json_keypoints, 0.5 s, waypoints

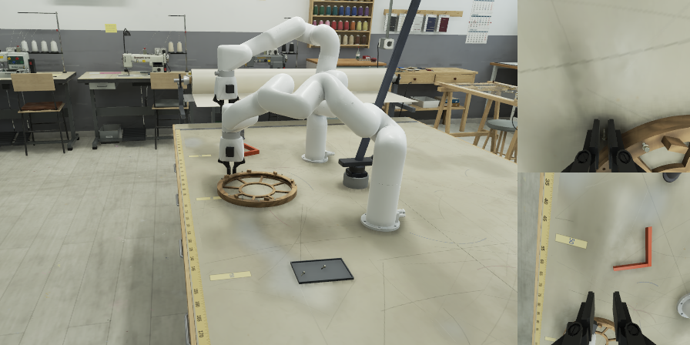R 469 -431 231, 0 0 -100, -97 -25 0, 24. L 484 -167 27, -1 -3 -100, -96 28 0, 10. Camera 728 1462 645, -20 -91 -35, -98 21 2
{"right": {"points": [468.7, -431.2, 350.7, 490.5, -425.3, 230.8, 447.9, -436.5, 230.6]}, "left": {"points": [485.3, -163.2, 146.6, 469.6, -163.2, 26.7, 498.7, -171.5, 26.7]}}

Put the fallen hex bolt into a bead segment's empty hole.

{"right": {"points": [469.0, -431.5, 350.7, 490.4, -425.1, 230.7, 448.0, -436.8, 230.6]}, "left": {"points": [485.4, -163.2, 144.6, 474.4, -164.5, 24.6, 493.9, -170.1, 24.6]}}
